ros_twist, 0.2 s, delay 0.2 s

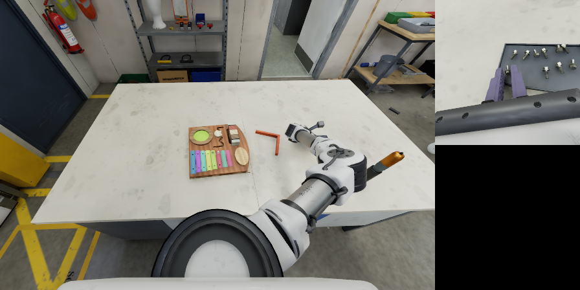R 808 -525 23, 30 -79 -53, -93 -36 1, 14. Base. Head 0 52. Camera 245 0 678, 62 0 -79, 0 -100 0

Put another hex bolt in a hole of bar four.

twist: {linear: {x: -0.002, y: 0.000, z: 0.000}, angular: {x: 0.00, y: 0.00, z: 0.00}}
gripper: {position: 0.014}
cmd_vel: {linear: {x: 0.000, y: 0.000}, angular: {z: 0.00}}
head: {pan: 0.00, tilt: 0.00}
